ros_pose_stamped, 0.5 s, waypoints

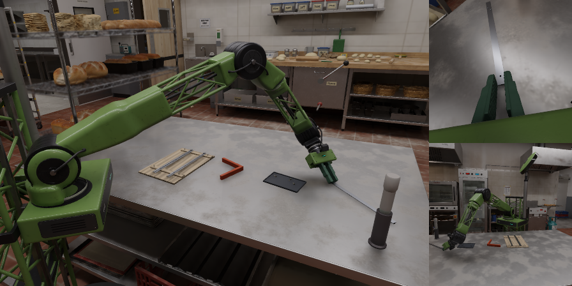R 1038 -1 8, 11 -78 -62, -99 -14 0, 15. Base. Camera 355 -861 601, 21 90 -38, 97 -23 -3
pose: {position: {x: 1.0383, y: -0.0008, z: 0.0082}, orientation: {x: 0.679, y: -0.591, z: 0.330, w: 0.286}}
gripper: {position: 0.0145}
base: {forward: 0.0000, left: 0.0000, turn_left: 0.000}

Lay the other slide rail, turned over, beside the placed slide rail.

pose: {position: {x: 1.0383, y: 0.0045, z: 0.1588}, orientation: {x: 0.742, y: -0.645, z: 0.137, w: 0.118}}
gripper: {position: 0.0003}
base: {forward: 0.0001, left: 0.0000, turn_left: 0.000}
